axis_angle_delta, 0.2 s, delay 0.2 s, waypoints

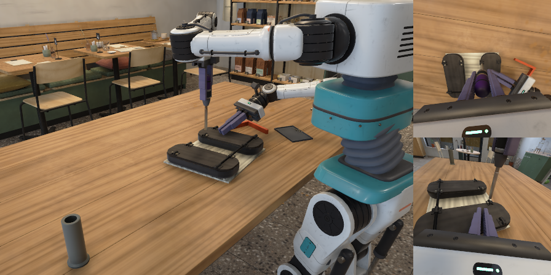R 503 148 59, 1 90 -44, 100 0 0, 7. L 526 213 205, 1 0 -100, 52 -86 0, 32. Base. Camera -483 880 565, 76 -51 -40, -55 -83 0

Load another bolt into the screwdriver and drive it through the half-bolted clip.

right position: 0.0 -0.2 -0.6; rotation: -0.87 0.49 0.08 0.9; gripper: 0.9
left position: 0.1 0.0 0.0; gripper: 0.0
base: 0.0 0.0 0.0
